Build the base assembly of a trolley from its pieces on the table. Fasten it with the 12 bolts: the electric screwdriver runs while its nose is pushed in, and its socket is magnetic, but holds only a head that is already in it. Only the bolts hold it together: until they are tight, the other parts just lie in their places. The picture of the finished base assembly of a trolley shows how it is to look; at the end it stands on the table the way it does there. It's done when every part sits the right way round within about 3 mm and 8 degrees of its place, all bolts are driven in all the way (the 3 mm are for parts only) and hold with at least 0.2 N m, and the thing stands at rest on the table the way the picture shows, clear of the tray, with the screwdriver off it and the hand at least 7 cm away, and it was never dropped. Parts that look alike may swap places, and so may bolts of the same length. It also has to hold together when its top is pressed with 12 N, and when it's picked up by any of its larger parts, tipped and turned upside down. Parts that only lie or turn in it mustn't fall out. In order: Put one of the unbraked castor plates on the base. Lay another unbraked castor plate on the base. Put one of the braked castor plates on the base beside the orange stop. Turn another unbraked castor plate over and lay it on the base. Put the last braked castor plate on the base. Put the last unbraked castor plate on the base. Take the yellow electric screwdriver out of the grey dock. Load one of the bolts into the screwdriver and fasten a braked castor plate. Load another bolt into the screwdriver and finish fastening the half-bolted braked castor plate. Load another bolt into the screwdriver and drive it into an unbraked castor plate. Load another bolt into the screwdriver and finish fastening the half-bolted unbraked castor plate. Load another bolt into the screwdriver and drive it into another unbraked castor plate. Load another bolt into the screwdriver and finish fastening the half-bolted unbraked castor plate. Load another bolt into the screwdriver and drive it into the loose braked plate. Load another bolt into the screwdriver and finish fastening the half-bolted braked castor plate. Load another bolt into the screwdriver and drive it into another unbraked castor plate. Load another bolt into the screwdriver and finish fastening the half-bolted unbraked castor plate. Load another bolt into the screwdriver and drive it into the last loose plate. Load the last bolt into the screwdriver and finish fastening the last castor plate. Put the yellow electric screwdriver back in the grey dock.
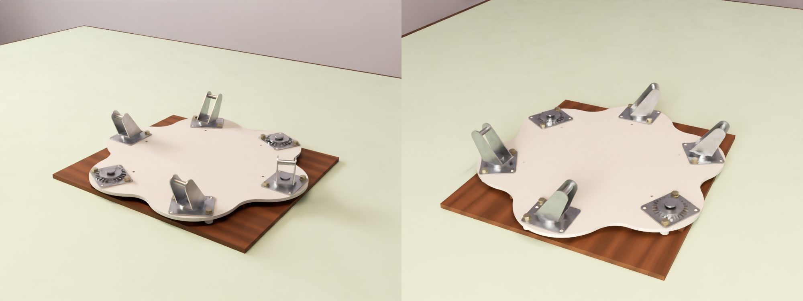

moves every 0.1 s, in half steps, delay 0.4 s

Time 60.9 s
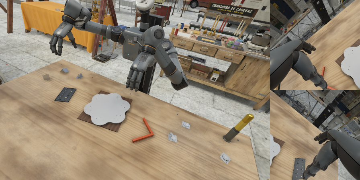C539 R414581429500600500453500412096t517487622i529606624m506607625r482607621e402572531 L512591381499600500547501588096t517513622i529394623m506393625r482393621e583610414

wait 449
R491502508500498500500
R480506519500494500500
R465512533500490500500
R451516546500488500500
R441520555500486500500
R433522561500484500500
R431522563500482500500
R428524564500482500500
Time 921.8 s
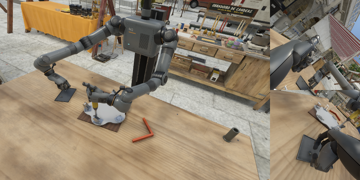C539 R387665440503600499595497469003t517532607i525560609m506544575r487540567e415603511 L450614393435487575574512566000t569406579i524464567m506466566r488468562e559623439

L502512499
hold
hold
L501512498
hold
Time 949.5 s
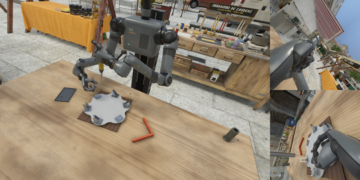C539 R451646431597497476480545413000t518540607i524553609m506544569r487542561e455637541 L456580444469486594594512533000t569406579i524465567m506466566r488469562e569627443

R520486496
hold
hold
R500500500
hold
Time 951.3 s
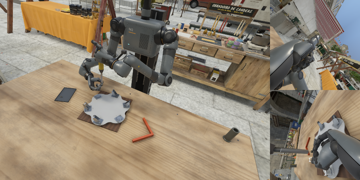C539 R461641428596490474481545413000t517540607i524553608m506544569r487542561e459638545 L456580444469486594594512533000t569406579i524465567m506466566r488469562e569627443

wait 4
R502498501498502499500
R502496501496502501500
R502494501494502500500
R502492501492502500500
R502492501494502500500
hold
hold
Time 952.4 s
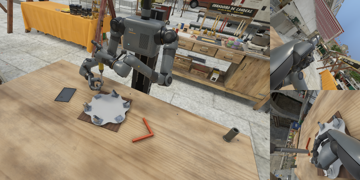C539 R461640428596490474480544412000t518540607i524553609m506544569r487542561e459638545 L456580444469486594594512533000t569406579i524465567m506466566r488469562e569627443

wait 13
R500498500
R499496502498500501500
R501494502
R502494501500498500500
R502496501
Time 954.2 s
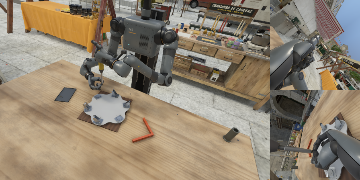C539 R461639428596489473479540411000t518540607i524553609m506544569r487542561e461638545 L456580444469486594594512533000t569406579i524465567m506466566r488469562e569627443

R499496502
hold
R497498503
R497498503
R497498503
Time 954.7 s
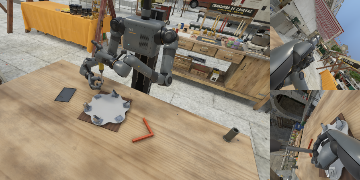C539 R462638428596489474480539410000t518540607i524553609m506544569r487542561e460638545 L456580444469486594594512533000t569406579i524465567m506466566r488469562e569627443

hold
R498498501
hold
R501500498
R503500497
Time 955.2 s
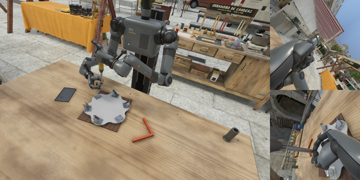C539 R461637429596489474480539410000t518540607i524553609m506544569r487542561e460638546 L456580444469487594594512533000t569406579i524465567m506466566r488469562e569627443

R505500497
R505498497
R505498497
hold
R501500502
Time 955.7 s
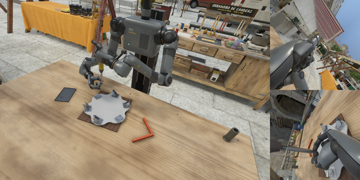C539 R461638429596489474480539410000t517540607i524553609m506544569r487542561e460638545 L456580444469487594594512533000t569406579i524465567m506466566r488469562e569627443

R499498504
hold
R499498502500496500500
R500498500500490500500
R500498500500486500500
